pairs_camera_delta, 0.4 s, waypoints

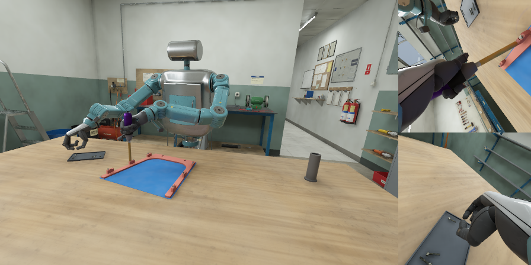R -597 89 874, 5 100 -4, -94 3 -34, 0, tips 18 37 107, 19 57 108, 6 43 74. L -306 10 724, -9 57 -82, 100 3 -9, 0, tips 66 -96 79, 21 -30 74, 5 -27 62. Base. Camera 353, 4 -97 -24

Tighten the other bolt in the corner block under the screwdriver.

R: position x=+0 y=+0 z=+0 thumb thumb_x=-1 thumb_y=+0 thumb_z=+0 index index_x=+0 index_y=+0 index_z=+0 middle middle_x=+0 middle_y=+0 middle_z=+0 | L: position x=+0 y=+7 z=+1 rotation rx=-0.6 ry=-0.1 rz=-0.2 grip=+1 thumb thumb_x=-1 thumb_y=+0 thumb_z=+1 index index_x=+0 index_y=-1 index_z=-6 middle middle_x=+1 middle_y=-5 middle_z=-5 | base forward=+0 left=-1 turn_left=+0.0
